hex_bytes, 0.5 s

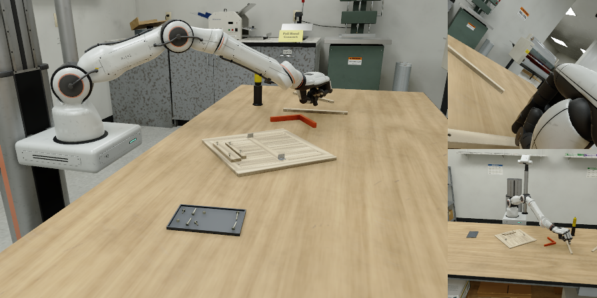R 380 363 1553, 38 84 38, 60 -54 60, 0, tips 30 62 114, 24 68 177, 9 61 105, -14 57 94, -31 55 84. Base. Camera 1167, 0 34 94, 100 1 0

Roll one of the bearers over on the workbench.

7FB7F88068098147FAFF0800800800800800800800800800800800800800800800800800800
